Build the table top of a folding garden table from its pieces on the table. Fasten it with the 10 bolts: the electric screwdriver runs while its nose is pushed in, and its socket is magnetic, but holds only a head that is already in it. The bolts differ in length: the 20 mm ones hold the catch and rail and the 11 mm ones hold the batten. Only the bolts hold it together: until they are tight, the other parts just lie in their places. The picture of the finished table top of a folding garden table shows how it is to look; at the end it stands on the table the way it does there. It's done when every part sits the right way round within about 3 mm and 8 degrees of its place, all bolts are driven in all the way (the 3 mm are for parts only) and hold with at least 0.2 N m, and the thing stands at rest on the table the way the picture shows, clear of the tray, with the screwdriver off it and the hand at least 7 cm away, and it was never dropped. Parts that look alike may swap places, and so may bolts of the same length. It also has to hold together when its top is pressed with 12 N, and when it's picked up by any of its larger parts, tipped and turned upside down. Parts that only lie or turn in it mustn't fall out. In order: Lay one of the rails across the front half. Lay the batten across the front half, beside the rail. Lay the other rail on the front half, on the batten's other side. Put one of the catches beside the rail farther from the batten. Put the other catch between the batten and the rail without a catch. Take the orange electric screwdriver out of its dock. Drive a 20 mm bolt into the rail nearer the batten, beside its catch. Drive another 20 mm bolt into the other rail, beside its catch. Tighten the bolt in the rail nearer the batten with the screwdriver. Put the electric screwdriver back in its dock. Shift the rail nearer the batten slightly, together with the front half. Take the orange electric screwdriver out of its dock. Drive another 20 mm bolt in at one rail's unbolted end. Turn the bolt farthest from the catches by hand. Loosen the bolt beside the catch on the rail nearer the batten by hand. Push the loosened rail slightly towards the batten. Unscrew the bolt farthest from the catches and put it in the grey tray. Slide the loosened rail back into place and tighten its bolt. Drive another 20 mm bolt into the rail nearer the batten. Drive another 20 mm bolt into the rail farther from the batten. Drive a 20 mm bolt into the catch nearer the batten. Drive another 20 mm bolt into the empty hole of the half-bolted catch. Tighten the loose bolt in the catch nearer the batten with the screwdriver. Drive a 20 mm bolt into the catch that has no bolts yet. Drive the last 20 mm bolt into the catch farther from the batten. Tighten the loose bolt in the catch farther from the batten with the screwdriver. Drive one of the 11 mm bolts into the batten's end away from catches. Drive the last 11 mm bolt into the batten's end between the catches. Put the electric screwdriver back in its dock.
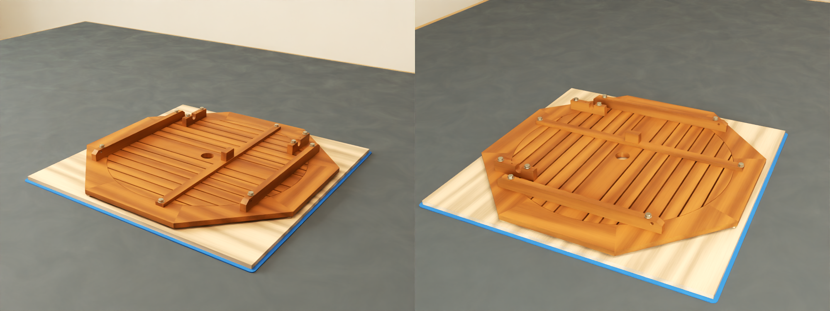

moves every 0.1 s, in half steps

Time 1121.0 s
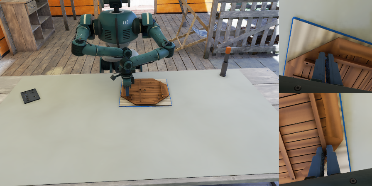C535 R477698568500599486400500496007e407626557 L478695529501600500490500599004e543635568

R492488498 L504546502502496500500
R488488497500500502500 L506546502502494500500
R488488497 L506546504502494500500
L506546504502492498500
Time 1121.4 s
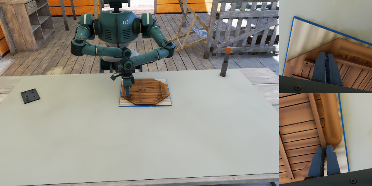C535 R476698568501599486400501495007e406626557 L478695529500600500487500599004e543635568

R490490498 L506546504504492498500
R496496498 L506546504504492498500
R500502498500502502500
R502504498
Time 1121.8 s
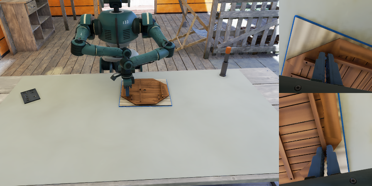C535 R476698568501599485400500496007e406626557 L478695529500600500484500599004e543636568

R502504498502502500500
R506504498 L504546504502502498500
R510504498502500498500 L504548504502504498500
R508504498502500498500 L506548504504506498500
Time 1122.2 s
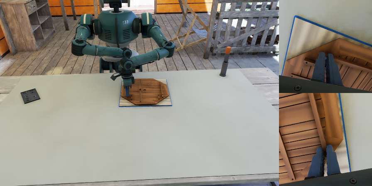C535 R477698568501599485400500497007e407626557 L478695529500600499486501599004e544636569

L506548504504506498500
R504496498
R502488498
R502486498502500500500
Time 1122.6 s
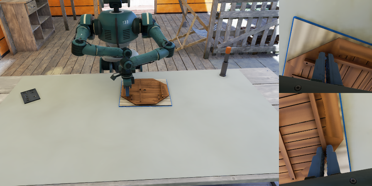C535 R477698568501599486400500497007e407626557 L478695529500600500488500599004e544636568

hold
R498486498
R494488498 L506546504504496498500
R490488498500500502500 L506546504504494498500
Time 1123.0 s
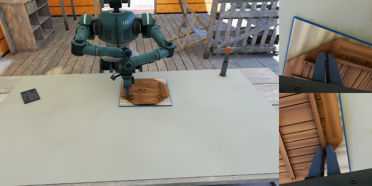C535 R477698568501599486400500496007e406626557 L478695529500600500487500599004e543636568

R488488497 L506546504502494498500
L506546504502492498500
R490488498500502504500 L506548502502490498500
hold
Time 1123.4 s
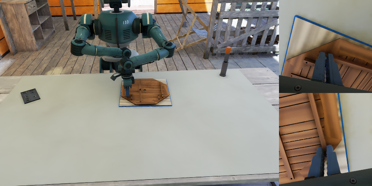C535 R476698568501599486400500496007e406626557 L478695528500600500483500599004e543636568

hold
hold
hold
hold
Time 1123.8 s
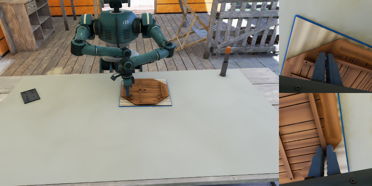C535 R476698568501599486400500496007e406626557 L478695528500600500483500599004e543636568

hold
hold
hold
hold
